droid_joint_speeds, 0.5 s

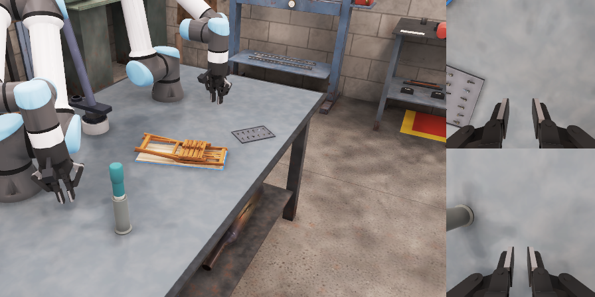R joints -47 -36 151 122 83 5, 338 -474 116, 16 0 -99, -77 -63 -12, 16. L joints 5 -11 133 122 90 -100, 400 256 132, -1 0 -100, -97 26 1, 28. Camera 1077 -1068 772, -38 78 -51, 89 45 3

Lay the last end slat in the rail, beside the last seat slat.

[-0.85, 0.21, -0.04, 0.09, -0.15, -0.32, 0.82, 0.00, 0.00, 0.00, 0.00, 0.00, 0.00, 0.67]
